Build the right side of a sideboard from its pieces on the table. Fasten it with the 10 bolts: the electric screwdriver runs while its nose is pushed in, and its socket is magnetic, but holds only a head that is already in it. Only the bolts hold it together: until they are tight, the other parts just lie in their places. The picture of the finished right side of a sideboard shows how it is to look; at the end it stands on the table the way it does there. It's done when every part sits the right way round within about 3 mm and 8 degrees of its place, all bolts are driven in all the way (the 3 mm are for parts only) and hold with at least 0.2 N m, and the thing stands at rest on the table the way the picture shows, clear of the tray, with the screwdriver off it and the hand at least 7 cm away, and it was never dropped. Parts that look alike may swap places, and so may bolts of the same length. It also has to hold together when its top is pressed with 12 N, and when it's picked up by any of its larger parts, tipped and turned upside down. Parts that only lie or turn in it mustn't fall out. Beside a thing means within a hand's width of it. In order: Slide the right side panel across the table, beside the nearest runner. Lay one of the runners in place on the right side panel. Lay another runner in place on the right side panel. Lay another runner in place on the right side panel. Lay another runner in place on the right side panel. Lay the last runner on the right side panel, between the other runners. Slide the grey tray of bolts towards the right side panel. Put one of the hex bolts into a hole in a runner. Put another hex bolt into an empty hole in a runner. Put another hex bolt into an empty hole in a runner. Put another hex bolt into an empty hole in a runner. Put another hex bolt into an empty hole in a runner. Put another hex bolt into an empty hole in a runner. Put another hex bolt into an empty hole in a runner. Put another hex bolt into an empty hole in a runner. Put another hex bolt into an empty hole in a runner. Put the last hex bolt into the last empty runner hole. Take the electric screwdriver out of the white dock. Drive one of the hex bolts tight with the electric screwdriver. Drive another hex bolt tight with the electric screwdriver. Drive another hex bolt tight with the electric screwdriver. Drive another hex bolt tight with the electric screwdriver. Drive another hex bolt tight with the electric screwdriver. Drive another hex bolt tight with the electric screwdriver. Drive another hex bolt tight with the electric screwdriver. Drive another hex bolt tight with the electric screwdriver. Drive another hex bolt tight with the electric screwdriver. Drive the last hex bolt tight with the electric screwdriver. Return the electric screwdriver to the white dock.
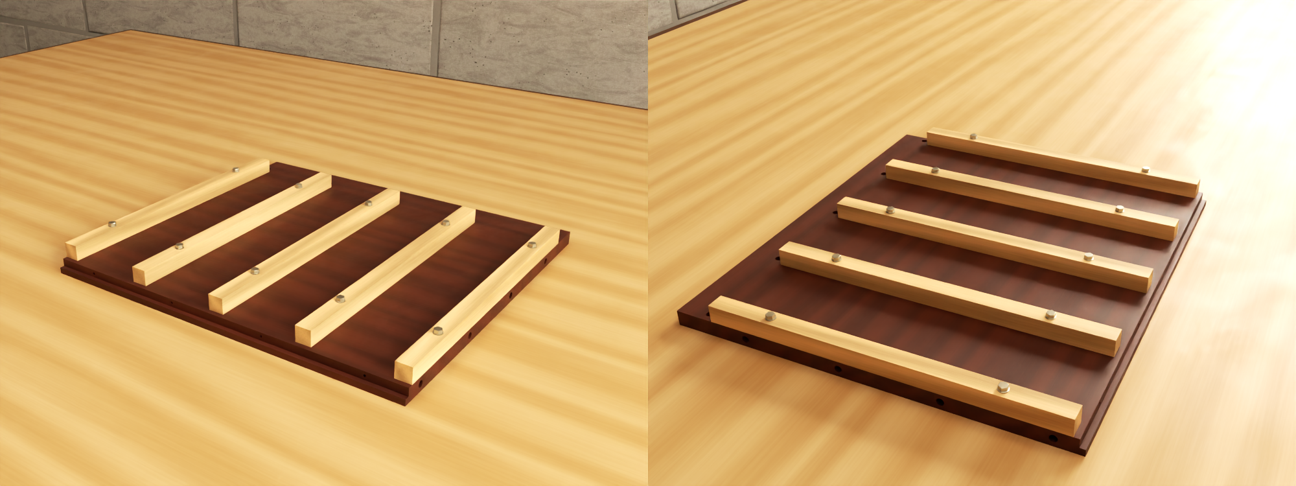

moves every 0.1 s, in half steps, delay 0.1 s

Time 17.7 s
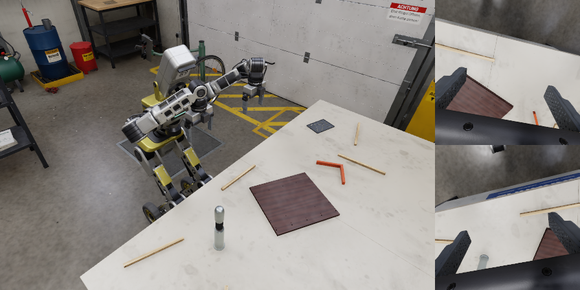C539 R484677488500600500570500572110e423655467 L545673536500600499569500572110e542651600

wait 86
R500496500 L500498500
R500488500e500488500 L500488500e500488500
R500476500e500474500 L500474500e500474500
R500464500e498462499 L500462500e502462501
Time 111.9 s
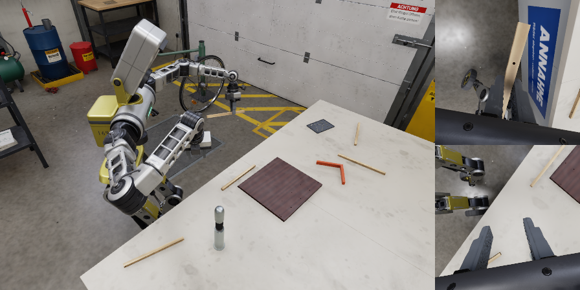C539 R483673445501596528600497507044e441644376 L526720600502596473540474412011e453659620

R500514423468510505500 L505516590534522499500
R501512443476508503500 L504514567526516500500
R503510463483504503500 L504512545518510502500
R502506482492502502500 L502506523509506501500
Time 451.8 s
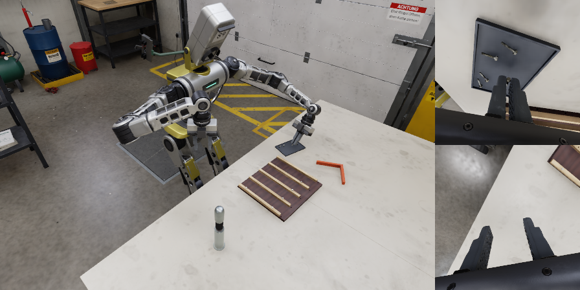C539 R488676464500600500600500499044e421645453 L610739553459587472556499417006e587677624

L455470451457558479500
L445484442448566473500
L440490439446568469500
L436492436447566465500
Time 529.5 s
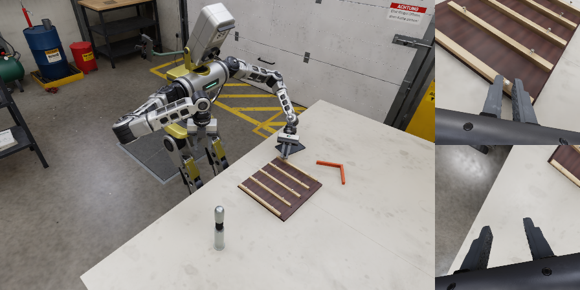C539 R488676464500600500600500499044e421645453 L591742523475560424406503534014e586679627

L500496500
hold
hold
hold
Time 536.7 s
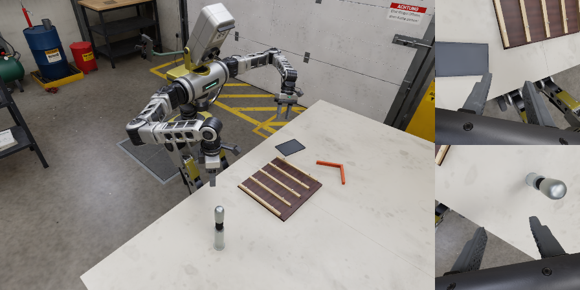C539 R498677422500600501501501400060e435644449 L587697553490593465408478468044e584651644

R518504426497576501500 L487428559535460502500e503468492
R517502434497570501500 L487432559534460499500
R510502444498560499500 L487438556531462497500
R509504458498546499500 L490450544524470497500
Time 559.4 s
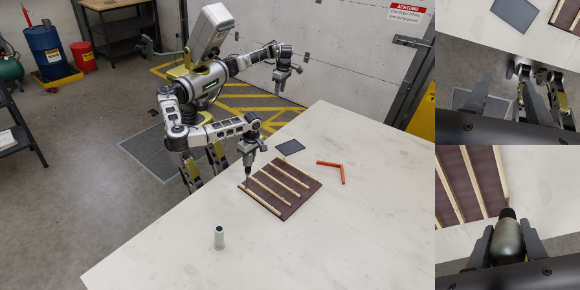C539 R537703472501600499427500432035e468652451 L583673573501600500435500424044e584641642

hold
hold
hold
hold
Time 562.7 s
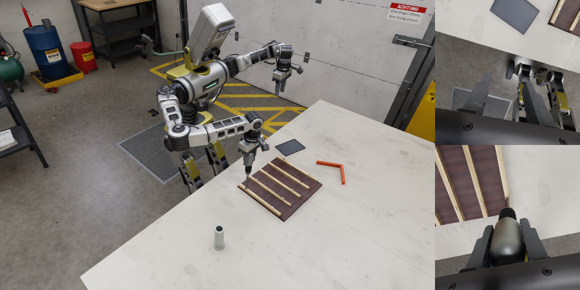C539 R537702471499600500430499428035e468652451 L584673573500600500435500424044e584641642

R504464505
R517472521500502500500e522480507
R538488544500506500500
R548500558500506500500
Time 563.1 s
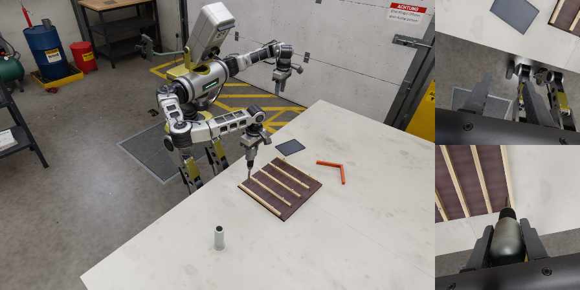C539 R540695475500600500430500429035e471648452 L583673573501600500435500424044e584641642

R545504559500506500500
R533504544
R520510525
R509510511
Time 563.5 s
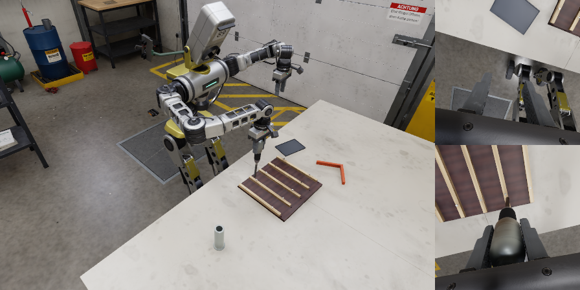C539 R549697486500600500427499431035e482648457 L584673573500600500435500424044e584640642

hold
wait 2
R500498500500502500500
hold
hold
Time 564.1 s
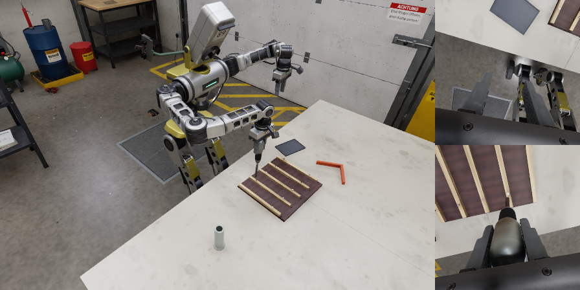C539 R549698486500600500427500432035e484649458 L584673573501600500435500424044e584640642

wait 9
R501498496
R502500489
R503502488
R504502491
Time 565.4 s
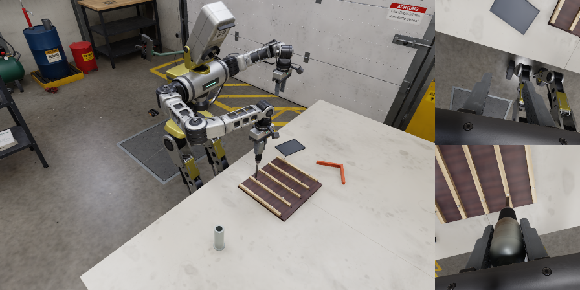C539 R550698485500600500427500432035e484649458 L584673573500600500435500424044e584640642

R503502492
hold
R500500500
R501500503
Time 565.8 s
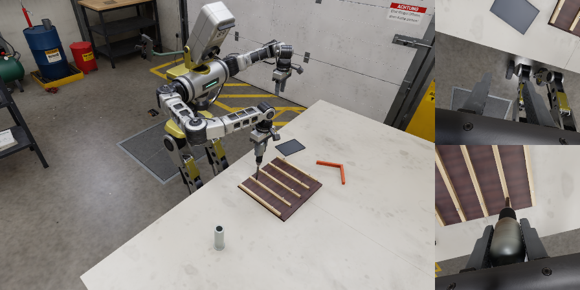C539 R550699484500600500427500432035e483649458 L584673573500600500435500424044e584640642

hold
hold
R500498500
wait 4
R500500500
R500506500
R498520499
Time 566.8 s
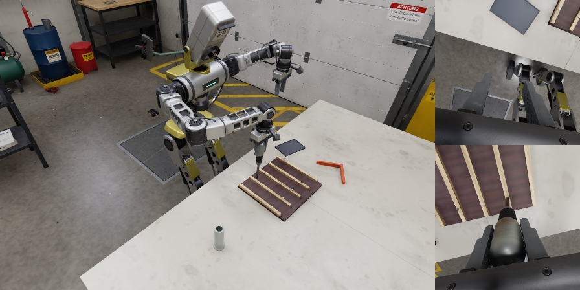C539 R550699484500600500427500432035e484649458 L584673573500600500435500424044e584640642

R497534501
R497528501
R498516499
R501514498
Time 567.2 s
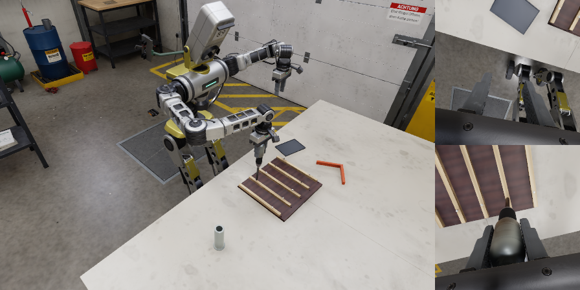C539 R550702484501600499427500432035e483651458 L583673574501600500435500424044e584640642

R501512498
hold
hold
hold
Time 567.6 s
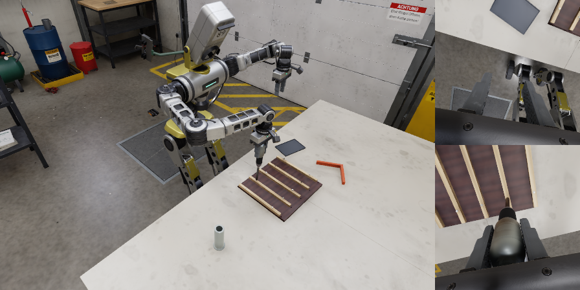C539 R551702484500600500427500432035e484651458 L583673573501600500435500424044e584641642

R498510499
hold
hold
hold
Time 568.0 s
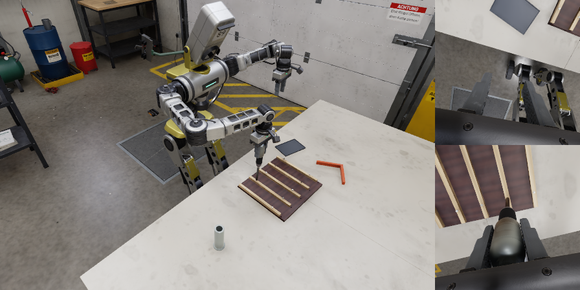C539 R550702484500600500427500432035e484651458 L583673573501600500435500424044e584640642

R498512499
R498514499
hold
hold
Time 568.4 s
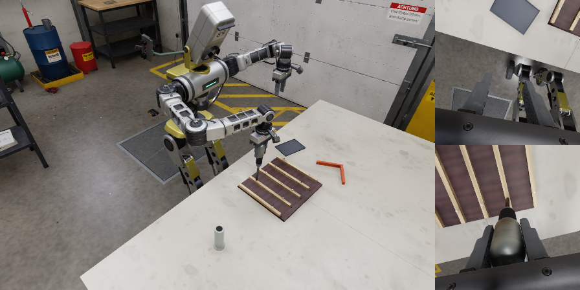C539 R550702484500600500427500432035e484651458 L583673573501600500435500424044e584640642

hold
hold
R498512499
R497512501
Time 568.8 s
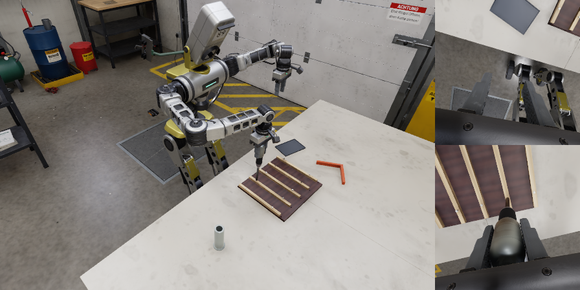C539 R550702484500600500427500432035e484651458 L583673573501600500435500424044e584640642

hold
R498514499
hold
hold
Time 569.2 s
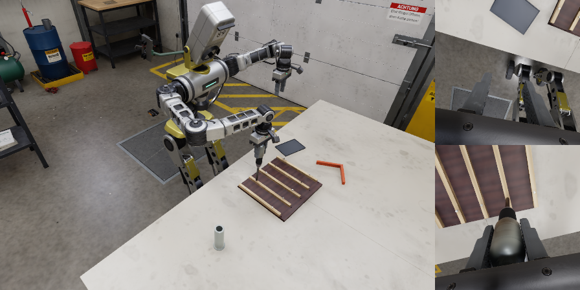C539 R550702484500600499427500432035e483651458 L583673573501600500435500424044e584640642

hold
hold
hold
R497512501
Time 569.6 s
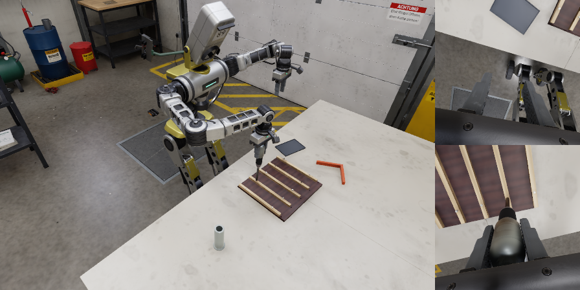C539 R550702484500600500427500432035e483651458 L583673573501600500435500424044e584640642

R497514501
hold
hold
hold
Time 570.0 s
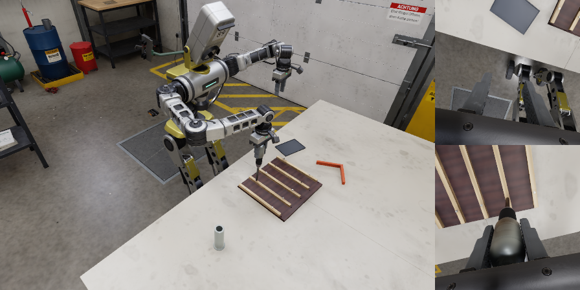C539 R550703484500600499427500432035e483651458 L583673573501600500435500424044e584640642

hold
hold
R498512499
hold
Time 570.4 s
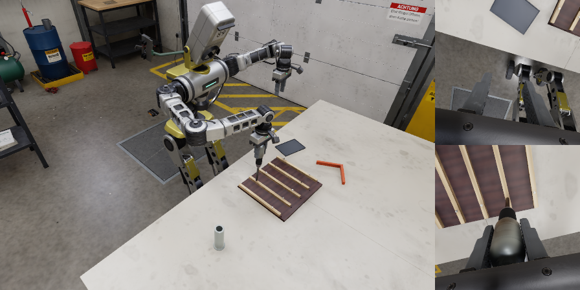C539 R550703484500600499427500432035e483651458 L583673573501600500435500424044e584640642

R498514499
hold
hold
hold
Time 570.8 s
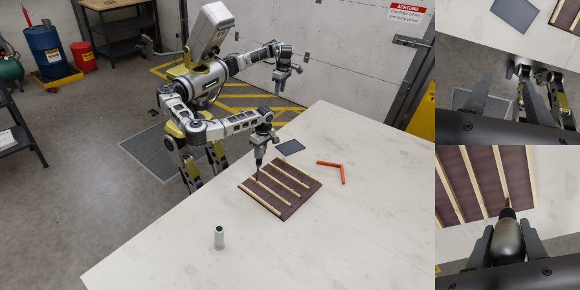C539 R550703484500600500427500432035e483651458 L583673573501600500435500424044e584640642

R498514499
hold
R498514499
hold
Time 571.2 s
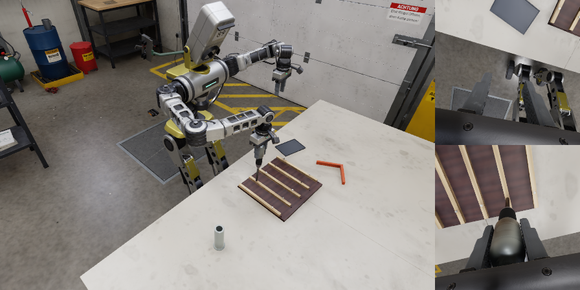C539 R550703484500600500427500432035e483651458 L583673573501600500435500424044e584640642

R497514501
hold
hold
R498514499
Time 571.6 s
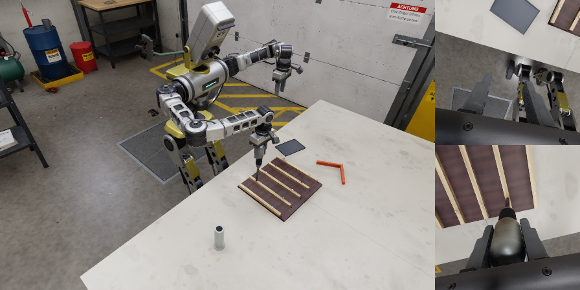C539 R550703484500600500427500432035e483651457 L583673573501600500435500424044e584640642

hold
hold
hold
hold
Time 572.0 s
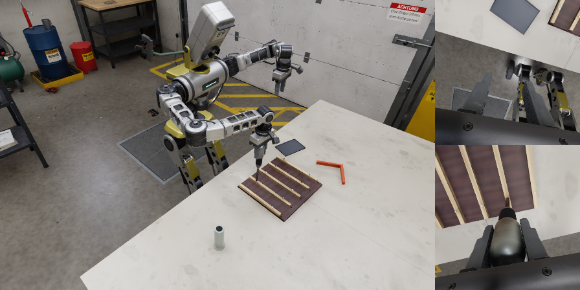C539 R550703484500600500427500432035e483651457 L583673573501600500435500424044e584640642

hold
hold
hold
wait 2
R498512499
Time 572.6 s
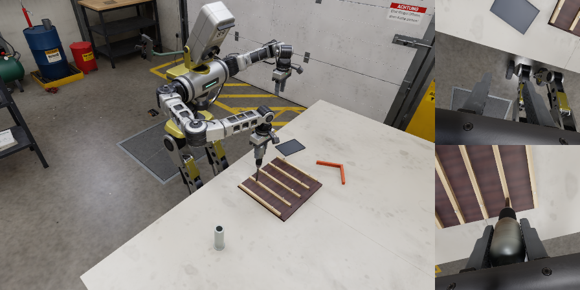C539 R550703484500600500427500432035e483651457 L583673573501600500435500424044e584640642

R500504500
R500498500500498500500
R500496500500492500500
R500494500500490500500
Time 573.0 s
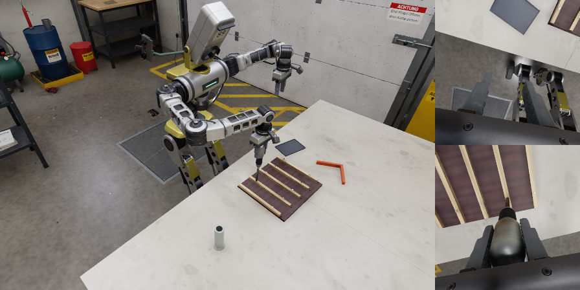C539 R550702484500600500427500432035e483651458 L583673573501600500435500424044e584641642

R502486501500494500500
R502474501
R502464504
R512468515
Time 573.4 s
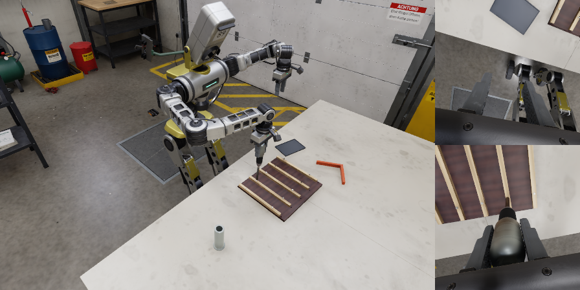C539 R551700484500600500430500428035e484650458 L584673573500600500435500424044e584640642

R532480538500504500500
R547494555500506500500
R548504558500506500500
R538508547500506500500
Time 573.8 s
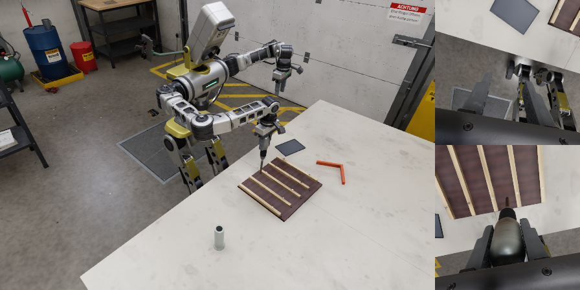C539 R557695492500600500429500430035e491647463 L584673573501600500435500424044e584640642

R523512530
R512510515
R506506506
R502500501
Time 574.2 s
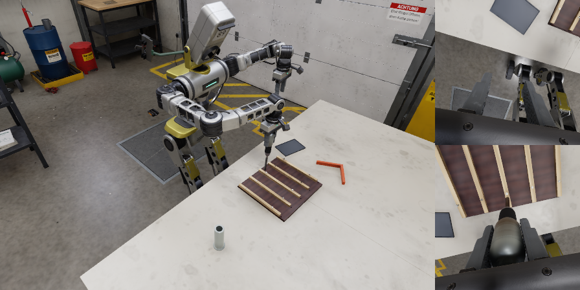C539 R562698499500600500427500432035e498648468 L584673573501600500435500424044e584640642

hold
hold
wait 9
R501498498
R503500492
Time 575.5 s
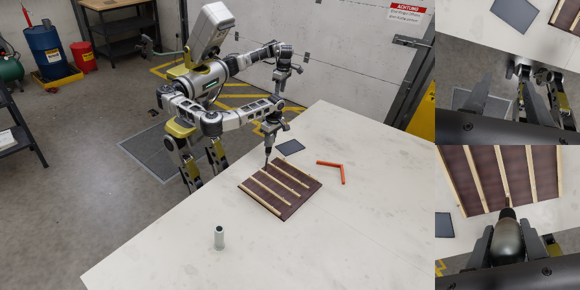C539 R563698499500600500427500432035e498648468 L584673573500600500435500424044e584640642

R505502489
R505502489
R504502493
hold
